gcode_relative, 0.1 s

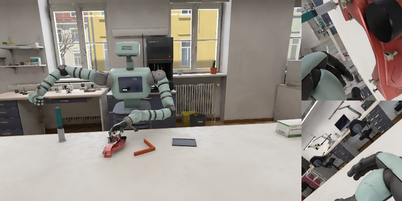R 339 -546 279, 26 97 0, 96 -26 -12, 45, tips 13 13 105, 18 68 106, 3 73 105. L 538 -93 84, 88 -24 -41, 26 97 1, 7, tips 15 -26 90, 15 -54 91, 5 -37 62. Base. Camera 1517 77 515, -97 5 -22, 6 100 -3

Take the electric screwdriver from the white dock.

T1 G91 G1 X-0.3 Y1.3 Z-14.8 A0.0 B0.0 C0.0 S57.1
T1 M100 (thumb) -0.4 -9.1 0.6
T1 M100 (index) 0.0 6.7 0.5
T1 M100 (middle) 0.0 3.3 0.4
T2 G91 G1 X0.0 Y0.0 Z0.0 A0.0 B0.0 C0.0 S6.7
